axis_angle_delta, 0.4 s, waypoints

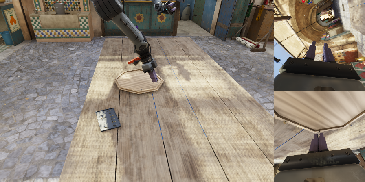R 352 -323 63, 42 -9 -90, 24 97 2, 6. L 426 166 411, 20 -96 21, 61 -4 -79, 27. Base. Camera 389 -1292 595, -13 83 -54, 99 16 1

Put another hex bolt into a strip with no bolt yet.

right position: 0.3 0.2 -0.3; rotation: 0.41 -0.62 -0.67 2.2; gripper: 0.0
left position: 0.0 0.0 0.0
base: 0.0 0.0 0.0
